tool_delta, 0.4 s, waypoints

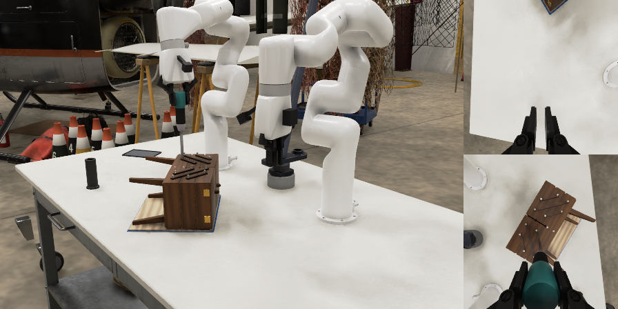R -170 279 1640, 11 97 -23, -88 -1 -47, 37. L 98 354 1229, 0 100 -1, 62 1 78, 12. Camera 635, 0 27 96, 100 2 0

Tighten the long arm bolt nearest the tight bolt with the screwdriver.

R494493480501498500490 L500500500
